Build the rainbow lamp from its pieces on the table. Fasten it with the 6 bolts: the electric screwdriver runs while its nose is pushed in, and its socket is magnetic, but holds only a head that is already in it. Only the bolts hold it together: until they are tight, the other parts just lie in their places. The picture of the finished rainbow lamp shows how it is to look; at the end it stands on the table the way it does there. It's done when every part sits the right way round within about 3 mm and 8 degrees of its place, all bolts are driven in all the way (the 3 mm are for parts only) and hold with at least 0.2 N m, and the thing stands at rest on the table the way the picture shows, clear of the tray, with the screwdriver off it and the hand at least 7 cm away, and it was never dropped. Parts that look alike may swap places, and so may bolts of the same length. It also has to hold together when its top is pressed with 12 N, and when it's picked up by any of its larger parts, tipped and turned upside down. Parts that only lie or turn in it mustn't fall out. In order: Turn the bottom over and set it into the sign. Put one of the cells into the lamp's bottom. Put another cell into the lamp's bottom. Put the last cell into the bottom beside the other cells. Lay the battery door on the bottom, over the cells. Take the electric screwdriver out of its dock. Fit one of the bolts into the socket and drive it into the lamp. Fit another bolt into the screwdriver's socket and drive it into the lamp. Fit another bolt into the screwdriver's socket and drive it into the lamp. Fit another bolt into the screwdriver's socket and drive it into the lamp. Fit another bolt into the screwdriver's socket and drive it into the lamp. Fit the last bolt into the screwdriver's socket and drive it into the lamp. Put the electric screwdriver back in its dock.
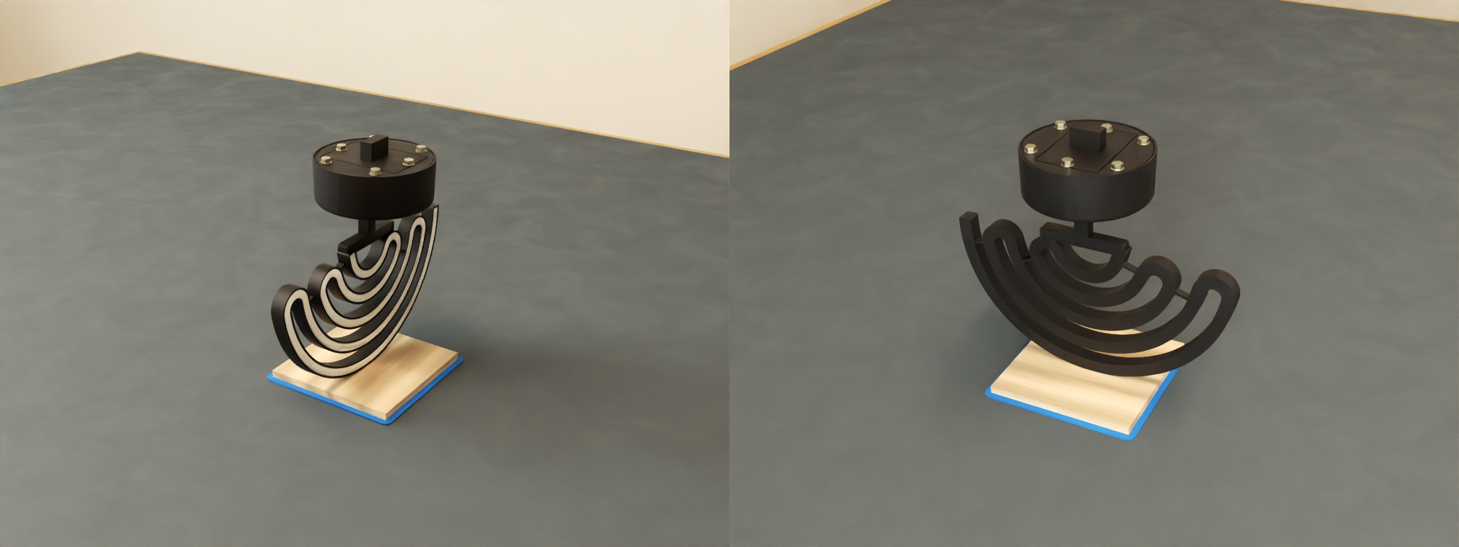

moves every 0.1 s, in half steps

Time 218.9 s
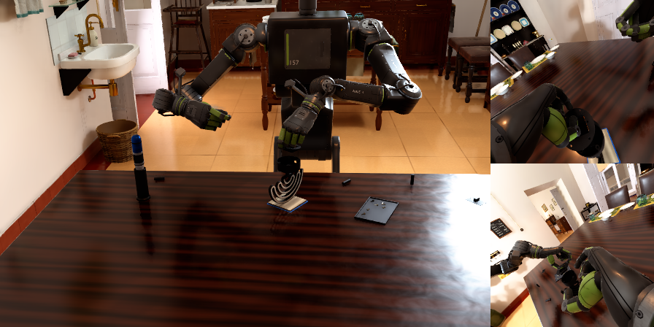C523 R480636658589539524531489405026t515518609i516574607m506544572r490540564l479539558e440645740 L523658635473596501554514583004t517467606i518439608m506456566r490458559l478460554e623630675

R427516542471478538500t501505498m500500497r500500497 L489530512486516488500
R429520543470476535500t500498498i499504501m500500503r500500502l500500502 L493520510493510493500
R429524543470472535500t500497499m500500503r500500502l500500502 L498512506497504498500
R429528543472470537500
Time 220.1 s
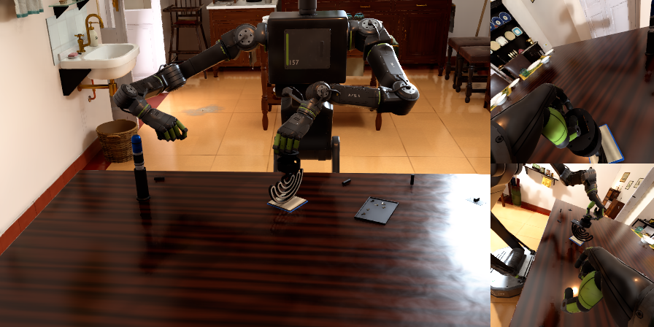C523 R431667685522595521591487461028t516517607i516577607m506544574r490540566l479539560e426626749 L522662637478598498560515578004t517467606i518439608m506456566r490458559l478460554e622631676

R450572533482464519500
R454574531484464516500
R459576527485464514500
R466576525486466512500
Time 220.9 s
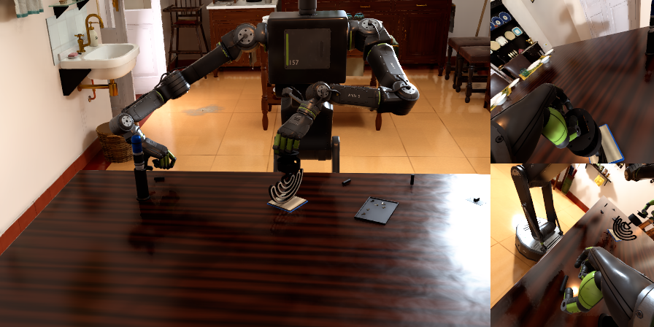C523 R415698694501600508600499504028t516517607i516577607m506544574r490540566l479539560e430632745 L522662637478598498560515578004t517467606i518439608m506456566r490458559l478460554e622631676

R498518503498494503500
R500506503
R503500502
hold
hold
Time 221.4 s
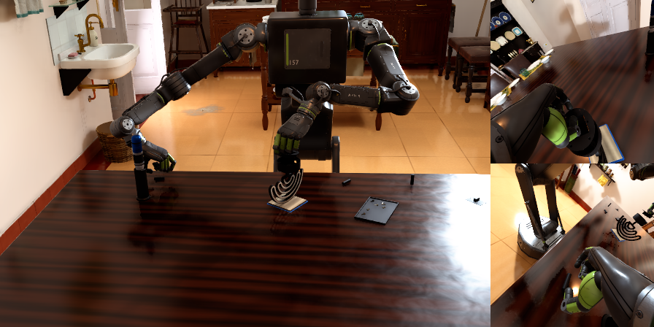C523 R415700694499600507600500506028t516517607i516577607m506544574r490540566l479539560e430633744 L522662637478598498560515578004t517467606i518439608m506456566r490458559l478460554e622631676

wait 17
Lt500497499
hold
hold
hold
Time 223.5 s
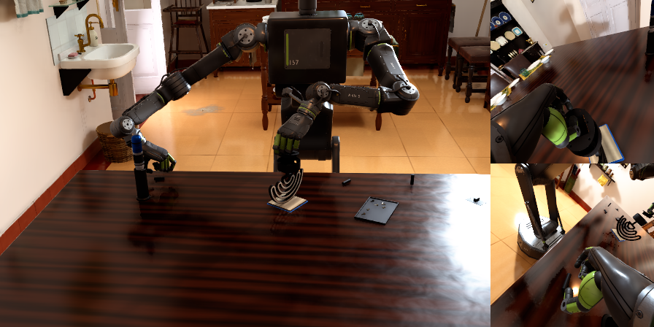C523 R415700694499600507600500506028t516517607i516577607m506544574r490540566l479539560e430633744 L522662637478598498560515578004t517467607i518439608m506456566r490458559l478460554e622631676

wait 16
Lt501497498
hold
hold
hold
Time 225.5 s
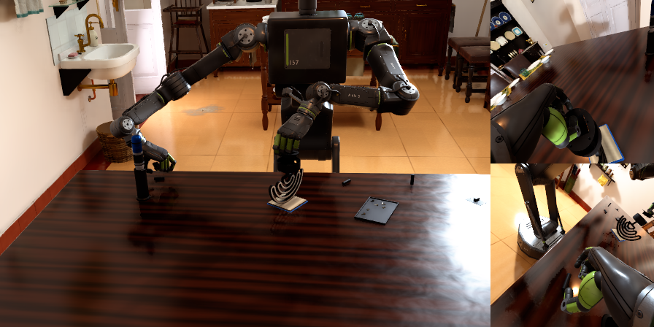C523 R415700694499600507600500506028t516517607i516577607m506544574r490540566l479539560e430633744 L522662637478598498560515578004t518467606i518439608m506456566r490458559l478460554e622631676

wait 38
L502500501
L503506500501500498500
L504514501505502496500
L506520499507502497500
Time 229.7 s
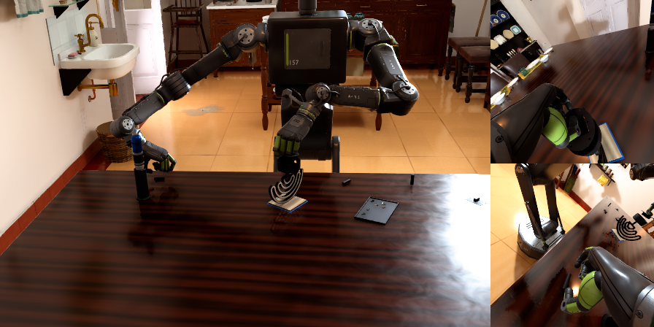C523 R415700694499600507600500506028t516517607i516577607m506544574r490540566l479539560e430633744 L522664636479598500561513578004t518467606i518439608m506456566r490458559l478460554e621632676

L504522498505500496500t500497499
L503518500
L500512503
L502508504
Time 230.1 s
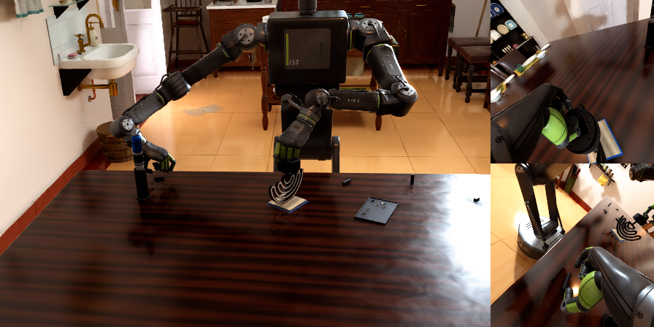C523 R415700694499600507600500506028t516517607i516577607m506544574r490540566l479539560e430633744 L523669636481598502561510579004t517467607i518439608m506456566r490458559l478460554e620633676

L503506502
hold
L503500502
hold
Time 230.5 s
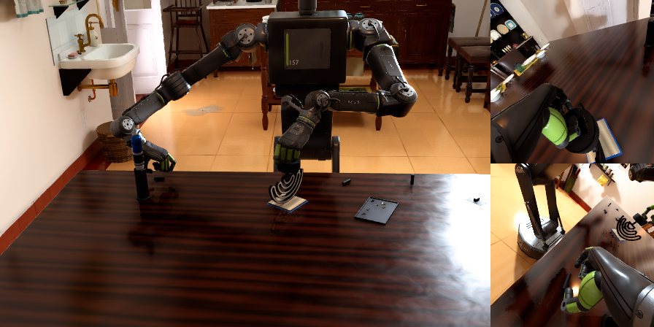C523 R415700694499600507600500506028t516517607i516577607m506544574r490540566l479539560e430633744 L523670636481598502561510579004t517467606i518439608m506456566r490458559l478460554e621633676

L505498503t500498499i500502499
Lt500499500i500501500
Lt500501500i500499500
Lt500504501i500497500
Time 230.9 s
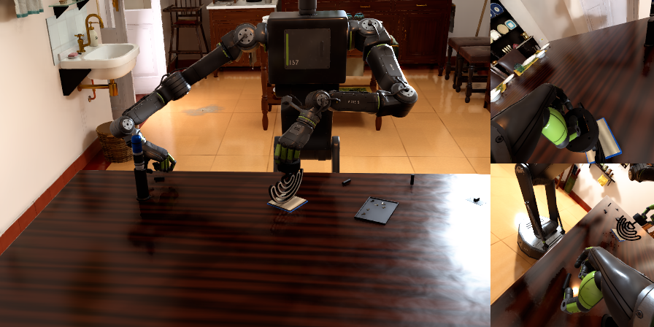C523 R415700694499600507600500506028t516517607i516577607m506544574r490540566l479539560e430633744 L523670637481598502561510579004t517467607i518439608m506456566r490458559l478460554e621633677

Lt500505500i500495500
hold
Lm500500503r500500502l500500502
Lm500500505r500502503
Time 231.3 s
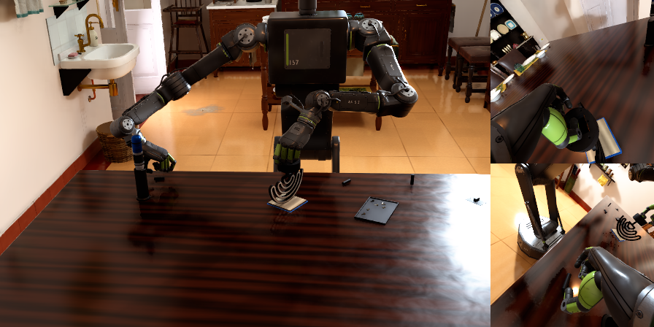C523 R415700694499600507600500506028t516517607i516577607m506544574r490540566l479539560e430633744 L523670637481598502561510579011t517472607i518434608m506456567r490458559l478460554e621633677

Lm500500506r500502504
Lm500500505r500502503l500500502
Lr500501503
Ll500500502
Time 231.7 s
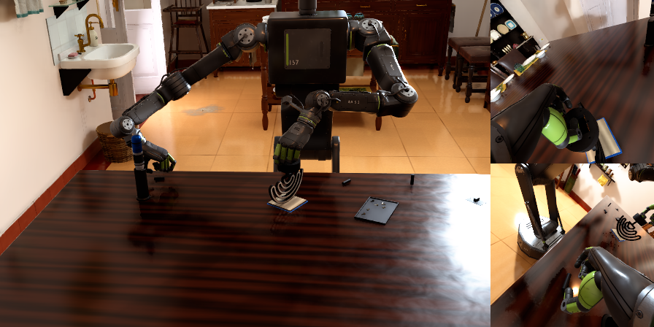C523 R415700694499600507600500506028t516517607i516577607m506544574r490540566l479539560e430633744 L523670637481598502561510579012t517472607i518434608m506456574r490461564l478460557e621633677

Lm500500501r500500502
L502494501
L502488501r500499501l501500501
L502480501
L502474504
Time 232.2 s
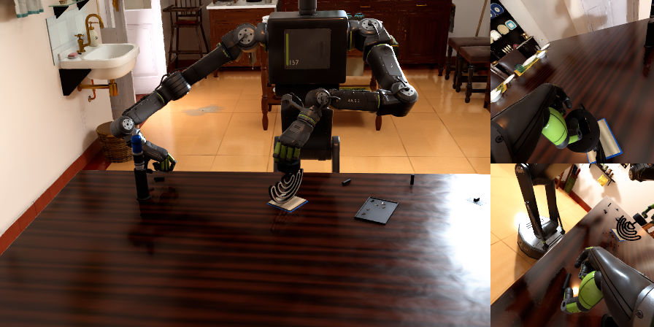C523 R415700694499600507600500506028t516517607i516577607m506544574r490540566l479539560e430633744 L523668636481598502561510579012t517472607i518434608m506456574r490460566l479460558e621632676

L502474504l500501501
L503480502
hold
L502496501
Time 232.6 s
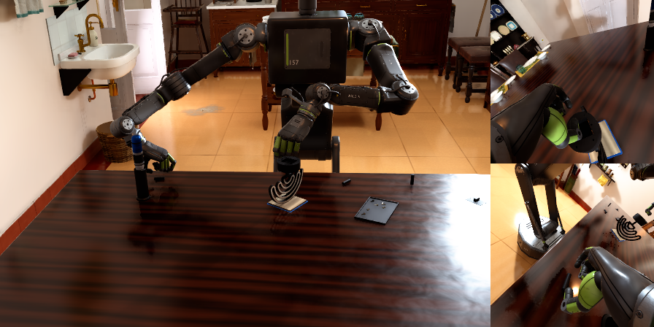C523 R415700694499600507600500506028t516517607i516577607m506544574r490540566l479539560e430633744 L523664637481598502561510579012t517472607i518434608m506456574r490460566l478461559e621631675

hold
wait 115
L508494506500502500500
L523488516501502498500
L541482526501502498500t499509500i498491499
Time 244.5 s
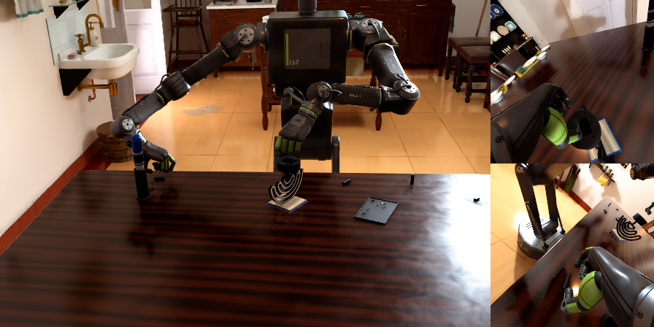C523 R415700694499600507600500506028t516517607i516577607m506544574r490540566l479539560e430633744 L525663638482598503562509578012t517472607i518434608m506456574r490460566l478461559e623631675

L554482535501504498500t498511500i498489499e549488507
L561486542500504497500
L569490548501504496500
L574498551501506496500t500501500i500499500
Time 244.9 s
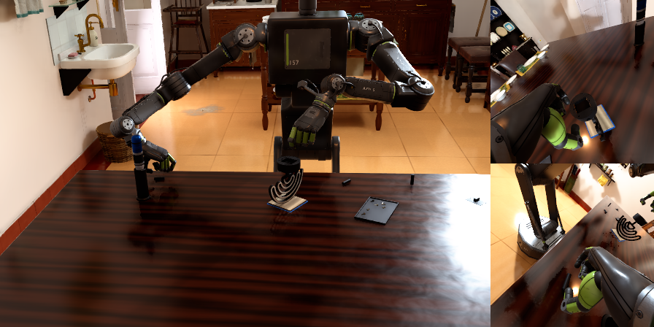C523 R415700694499600507600500506028t516517607i516577607m506544574r490540566l479539560e430633744 L538660647484599503564508576028t516483607i516423607m506456574r490460566l478461559e636629679

L576506553501506496500
L577514551501506496500
L575522550501506496500
L573532549502506497500
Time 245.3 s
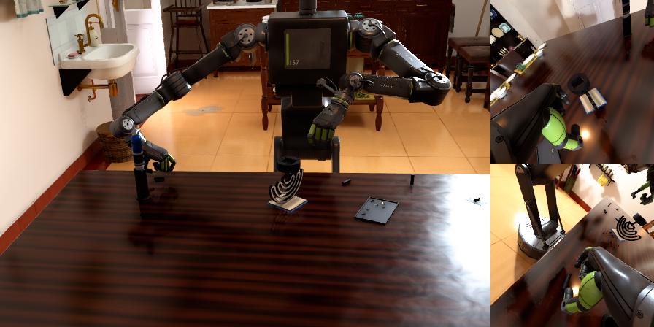C523 R415700694499600507600500506028t516517607i516577607m506544574r490540566l479539560e430633744 L555663658487599503568506574028t516483607i516423607m506456574r490460566l478461559e652628689

L570542546503506495500
L565550543501506496500
L557558540501506496500e549488551
L553564537501506496500
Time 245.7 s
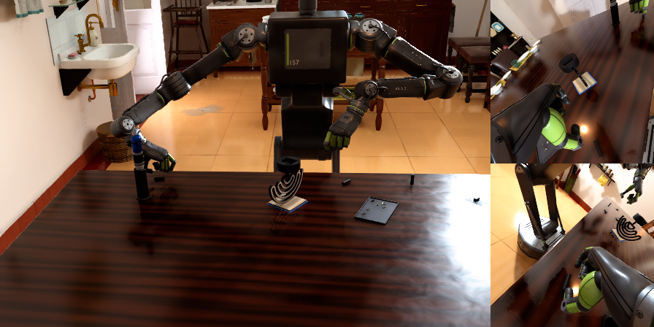C523 R415700694499600507600500506028t516517607i516577607m506544574r490540566l479539560e430633743 L569674667490599505571503570028t516483607i516423607m506456574r490460566l478461559e666626701

L547570530501504496500
L539574527501504496500
L530570521500504497500
L520562516500504497500
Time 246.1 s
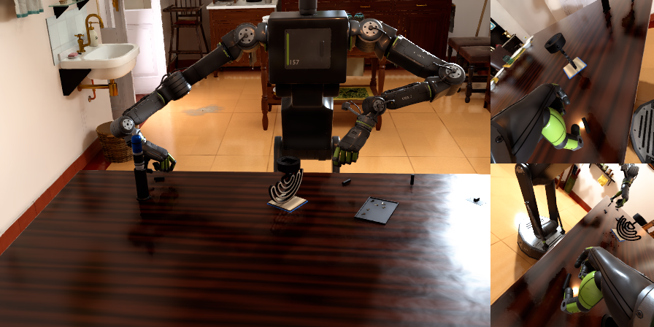C523 R415700694499600507600500506028t516517607i516577607m506544574r490540566l479539560e430633743 L577690673494600505573501568028t516483607i516423607m506456574r490460566l478461559e670627709

L514550512
L510536507
L505520503
L502510501
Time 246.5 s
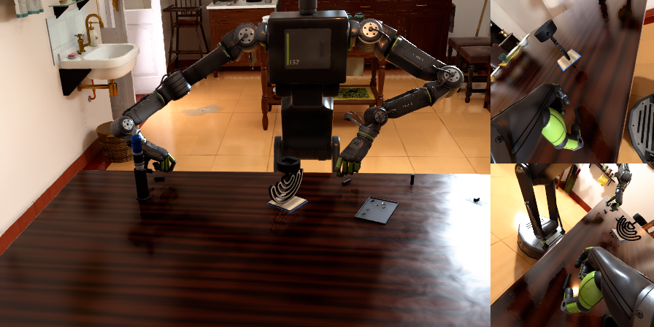C523 R415700694499600507600500506028t516517607i516577607m506544574r490540566l479539560e430633743 L580699675495600505574500567028t516483607i516423607m506456574r490460566l478461559e670630712

L502504501
hold
hold
hold
hold
hold
hold
hold
hold
L502498501
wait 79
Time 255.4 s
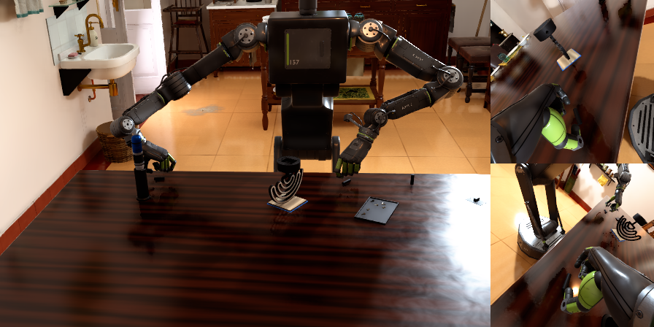C523 R415700694499600507600500506028t516517607i516577607m506544574r490540566l479539560e430633743 L579700674495600505574500567028t516483607i516423607m506456574r490460566l478461559e670630712

L502500501500502500500
L500508500
L498514499
L500518500
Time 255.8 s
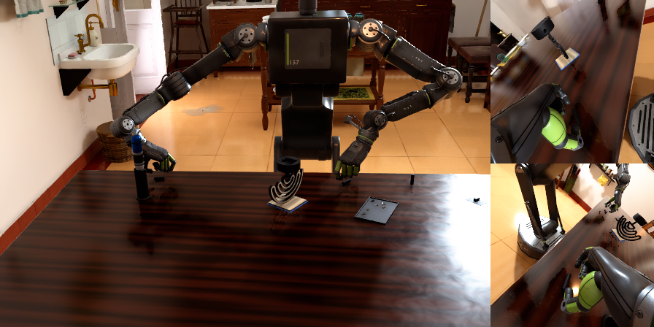C523 R415700694499600507600500506028t516517607i516577607m506544574r490540566l479539560e430633743 L579702674495600505575500567028t516483607i516423607m506456574r490460566l478461559e669631711

L503520500498500499500
L502518501
L499514502
L502508501
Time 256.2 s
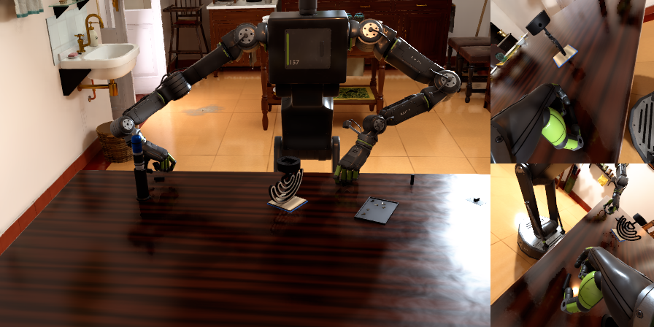C523 R415700694499600507600500506028t516517607i516577607m506544574r490540566l479539560e430633743 L579706674495600505575500566028t516483607i516423607m506456574r490460566l478461559e668633711

L503504502
hold
L502500501
Li500501500
Lt500498500
Lt500496499i500503499m500500498r500500498l501500498
